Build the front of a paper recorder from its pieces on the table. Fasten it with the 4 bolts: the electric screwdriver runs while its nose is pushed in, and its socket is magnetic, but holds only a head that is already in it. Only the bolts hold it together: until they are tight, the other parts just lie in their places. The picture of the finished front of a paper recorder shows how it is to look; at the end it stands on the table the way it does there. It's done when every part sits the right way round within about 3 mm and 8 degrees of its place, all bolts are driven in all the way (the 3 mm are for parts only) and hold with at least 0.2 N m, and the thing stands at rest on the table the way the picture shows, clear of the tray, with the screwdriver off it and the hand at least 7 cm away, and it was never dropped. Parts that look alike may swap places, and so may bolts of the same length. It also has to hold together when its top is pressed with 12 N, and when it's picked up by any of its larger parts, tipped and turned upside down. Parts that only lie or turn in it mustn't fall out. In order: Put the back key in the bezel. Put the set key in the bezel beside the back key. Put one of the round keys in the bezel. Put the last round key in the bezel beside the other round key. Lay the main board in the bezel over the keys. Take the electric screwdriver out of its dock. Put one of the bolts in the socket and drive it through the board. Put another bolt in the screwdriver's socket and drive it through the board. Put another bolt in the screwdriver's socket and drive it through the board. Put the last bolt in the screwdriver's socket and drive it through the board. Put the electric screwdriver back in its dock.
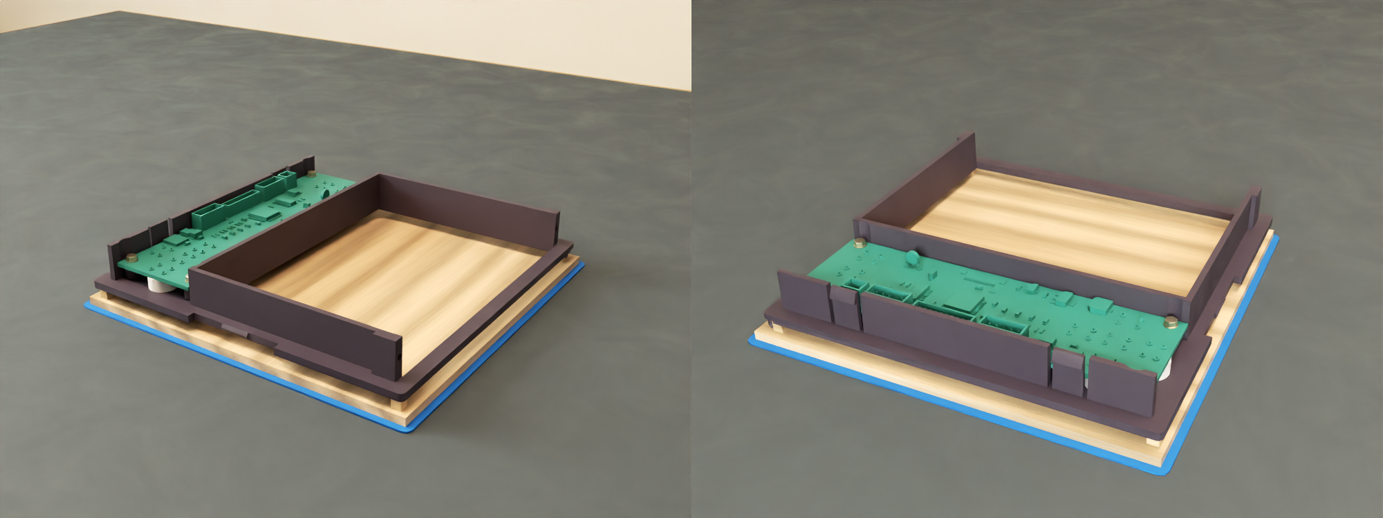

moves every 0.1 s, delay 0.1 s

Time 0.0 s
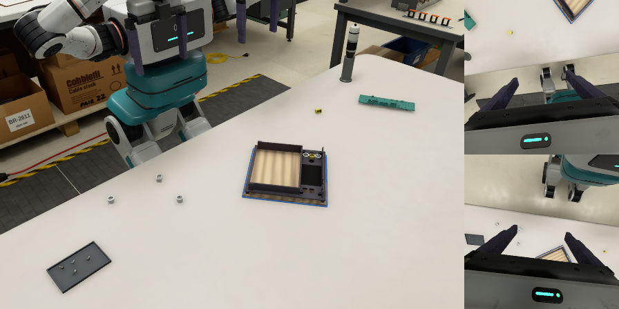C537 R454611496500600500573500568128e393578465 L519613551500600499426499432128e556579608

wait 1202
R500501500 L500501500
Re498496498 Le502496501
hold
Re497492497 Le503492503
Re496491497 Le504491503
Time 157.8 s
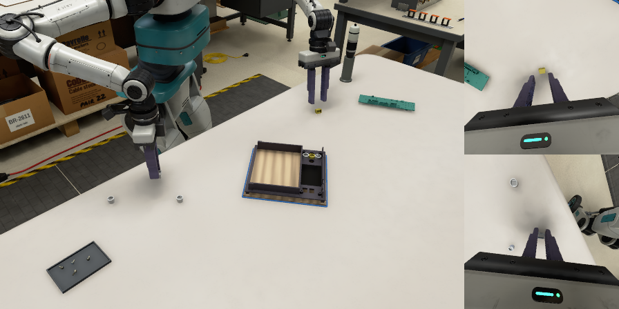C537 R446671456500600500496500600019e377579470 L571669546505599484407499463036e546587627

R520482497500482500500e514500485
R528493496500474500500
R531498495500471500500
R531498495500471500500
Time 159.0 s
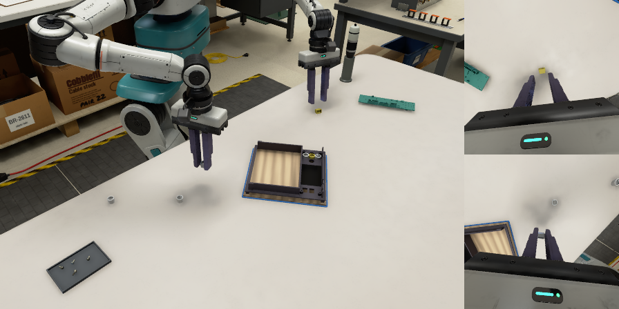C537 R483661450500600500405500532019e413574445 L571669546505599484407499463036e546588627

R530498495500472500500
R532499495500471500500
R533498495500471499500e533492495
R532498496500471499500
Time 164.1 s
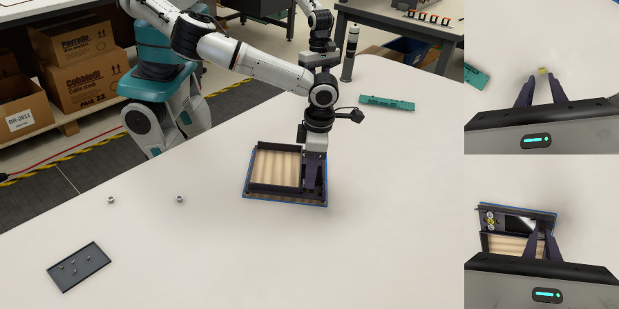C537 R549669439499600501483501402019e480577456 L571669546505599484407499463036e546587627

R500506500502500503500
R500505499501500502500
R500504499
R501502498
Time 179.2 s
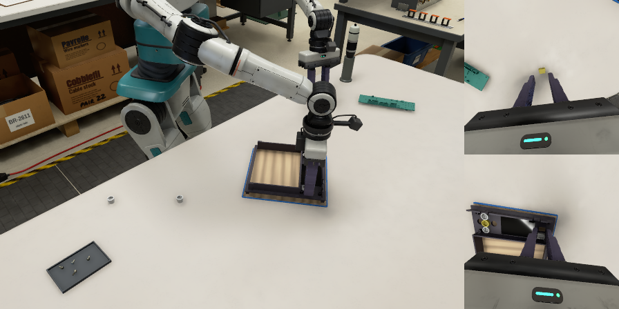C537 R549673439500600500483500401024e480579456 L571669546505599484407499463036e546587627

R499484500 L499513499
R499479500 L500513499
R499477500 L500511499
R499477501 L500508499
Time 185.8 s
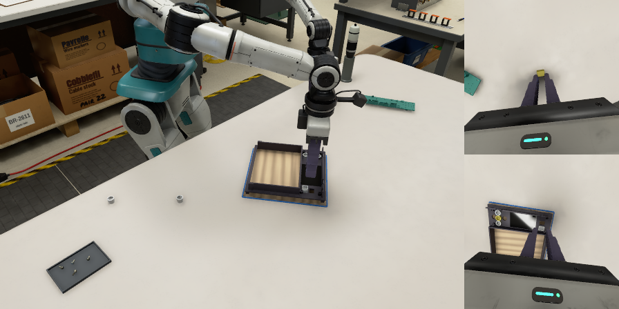C537 R549658440500600500482500402024e477572453 L571676546505599484407499463016e545591625

R507483529505505503500 L500476500500500499500
R508479538506507505504 L500470498499499498500
R509476543507507506500 L497469492495497493500e505483512
R510475544508508506500e518490514 L495470485490494487500
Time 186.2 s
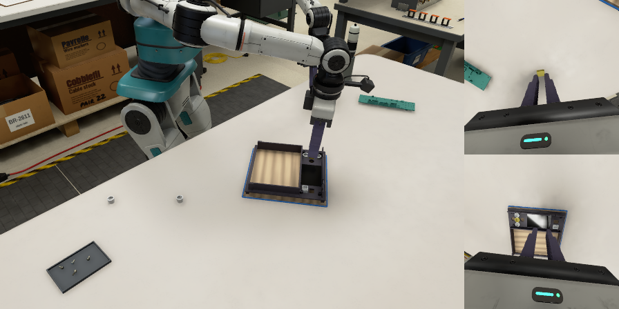C537 R552649456494599509472507404024e483569458 L570663544511597481408503461016e547585629

R510474544508508505500 L492472481486492483500e502491516
R511474544508508505500 L490472477484492482500
R510476544508508506500e518493518 L489475476484492481500
R510474543507508506509 L490472476484491481500
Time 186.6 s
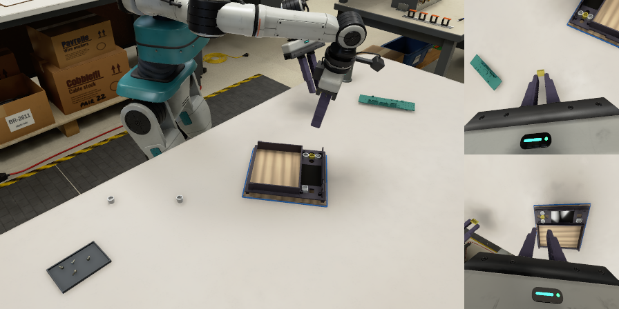C537 R556639473489597521461515409028e488567462 L567652536536587466415515449016e548582633

R509475544507508506500 L489474478484491481500
R510475546508508505500 L490473479484491481500
R510475544508508505500 L491474480486492483500
R510475542508508506500 L492477483488493485500
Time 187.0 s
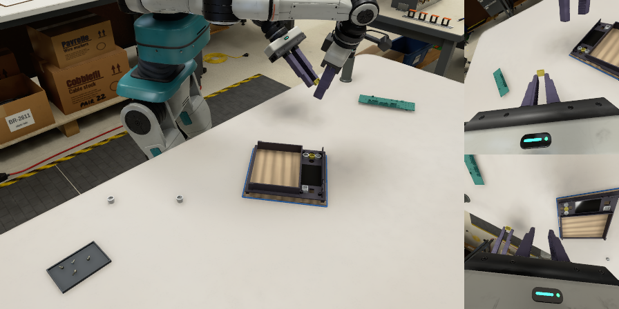C537 R561628492484593533449521416037e496563470 L562641527562563454428523434016e546587629

R509478541507508506500 L495483488491495489500
R508484541507507505500 L497489492493497492500
R504497534505505503500 L498494495
R500512525
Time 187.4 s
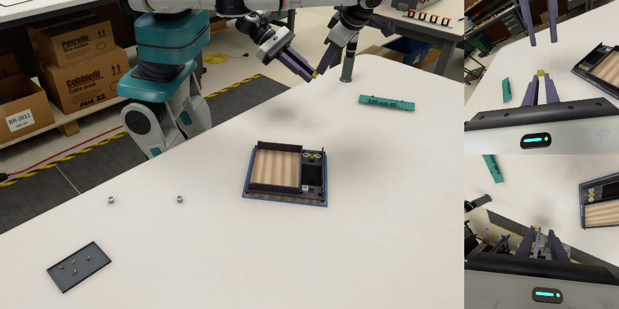C537 R564620510481588544438524425037e502562479 L560634522574547452437525427016e544592621

R497517516501501500500 L500500500500500500500
R497515510 Le501496499
R498508505 L500500500
R499503501
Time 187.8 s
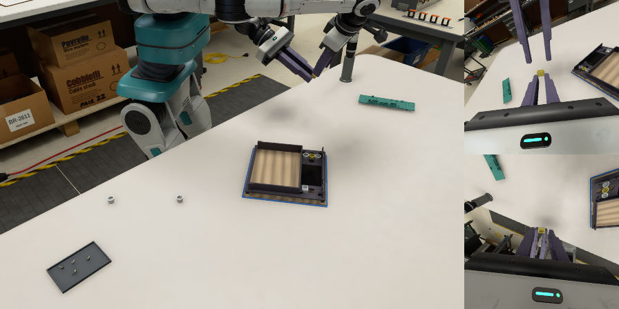C537 R563626517481587545437525426037e502565478 L560634522574547452437525426016e544591620

hold
hold
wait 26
R500500500500500500491
R499504503501499500500
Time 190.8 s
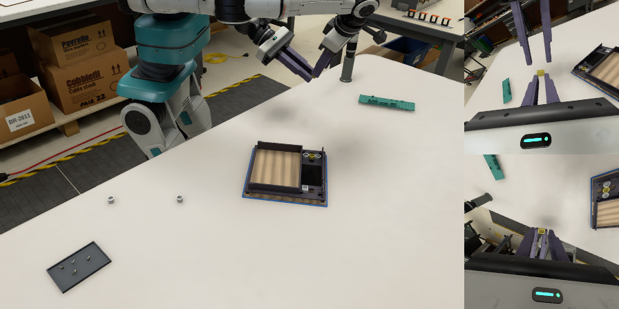C537 R563627517481587546437525426037e501566478 L560634522574547452437525426016e544591620

R498511506502498501500
R497514508501498501500
R498512507
R498507504
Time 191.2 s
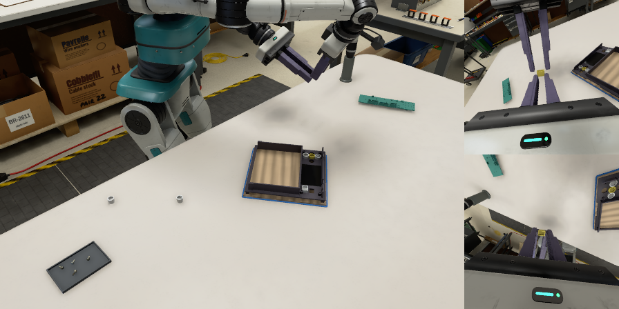C537 R562631519479586546439526425028e502568479 L560634522574547452437525426016e544591620

hold
R500501500
hold
hold
hold
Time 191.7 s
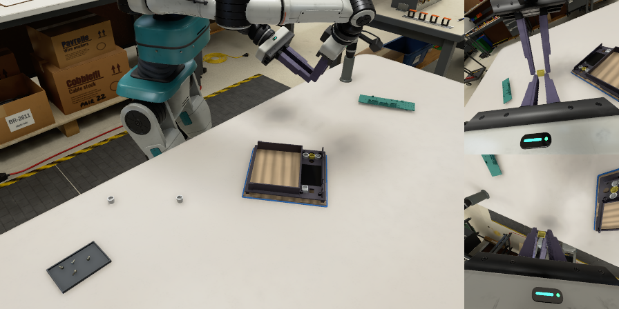C537 R562632520480586546439526425028e502569478 L560634522574547452437525426016e544591620

hold
hold
R499499501
R499499501500500500482
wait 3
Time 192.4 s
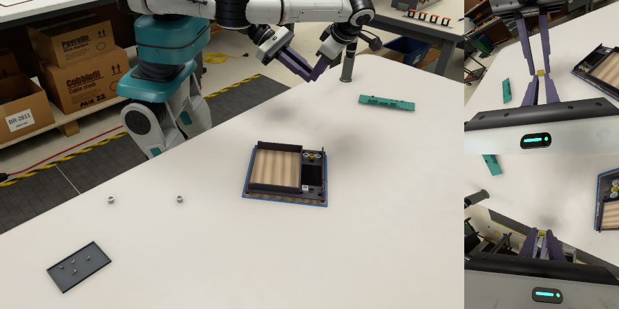C537 R562632520480586546439526425028e502569478 L560634522574547452437525426016e544591620

R500499500
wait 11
L500501500500500500515
L500501500500500500511
hold
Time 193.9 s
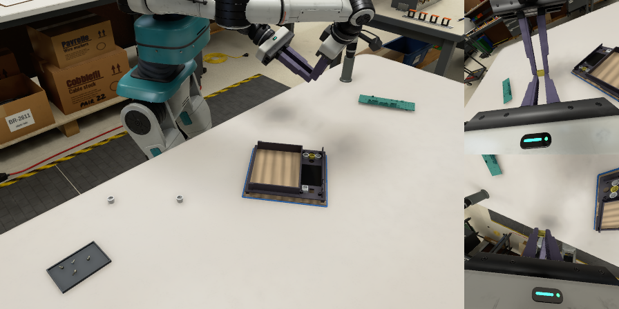C537 R562632520480586546439525425019e501568478 L560634522574547452437525426016e544591620

hold
hold
hold
hold
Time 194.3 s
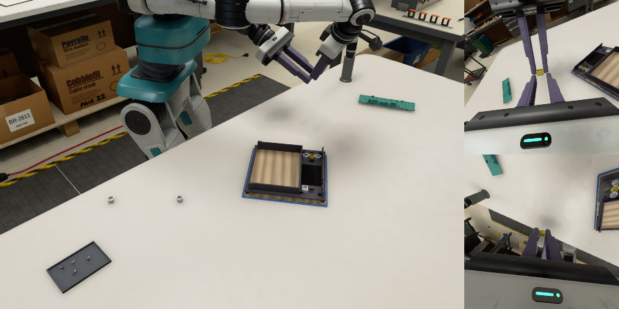C537 R562632520480586546439526425019e501568478 L560634522574547452437525426027e544591620

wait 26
R500498499 L498499501
R501492495 L493495504
R502489487499499499500 L488492508
R500498475497496497500 L484490510
